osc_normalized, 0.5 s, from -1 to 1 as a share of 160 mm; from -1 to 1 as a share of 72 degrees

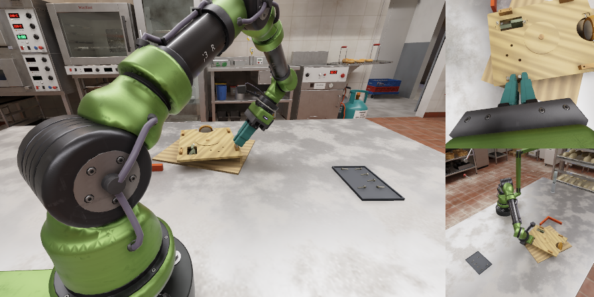R 427 -191 57, -4 58 -81, 99 10 3, 11. Camera -174 -122 314, 90 -2 -43, -3 -100 -1

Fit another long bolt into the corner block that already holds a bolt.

[-0.004, 0.034, 0.026, -0.266, -0.014, -0.010, 0.76]
